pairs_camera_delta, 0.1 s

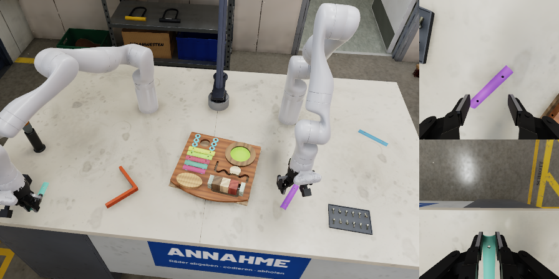R -619 232 1156, 0 65 76, -99 -8 7, 21. L 307 182 1232, 0 66 75, -99 12 -11, 64. Camera 1103, 0 -66 -75

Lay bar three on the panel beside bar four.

R: position x=+36 y=-21 z=+9 rotation rx=+0.0 ry=+3.9 rz=+5.2 grip=-4
